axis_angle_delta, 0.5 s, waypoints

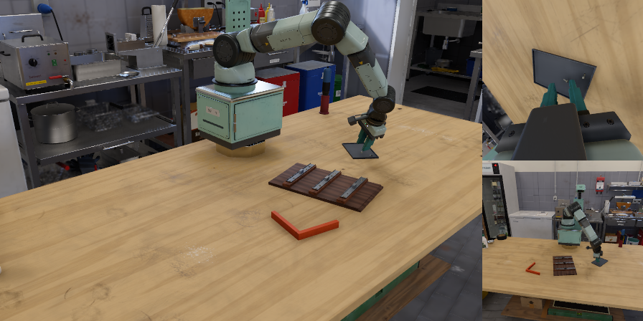R 347 300 44, -40 22 -89, 86 -25 -45, 26. Camera 1220 -1065 647, -69 60 -40, 66 75 0

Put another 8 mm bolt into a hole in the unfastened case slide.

position: 0.2 -0.2 0.0; rotation: 0.08 -0.48 0.87 35.4
